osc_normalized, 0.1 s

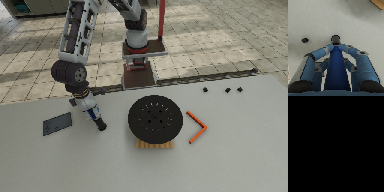R 889 -267 140, 2 -2 -100, 94 35 1, 10, tips 19 -12 145, 18 14 145, -18 7 145, -18 -6 146. Base. Camera 1235 -55 672, -62 6 -78, 13 99 -3

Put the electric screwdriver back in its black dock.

[0.000, 0.000, 0.000, 0.000, 0.000, 0.000, 0.66, -0.001, -0.033, 0.000, 0.000, 0.032, 0.000, 0.000, 0.044, 0.000, 0.000, -0.038, 0.000, 0.000, 0.000, 0.000]
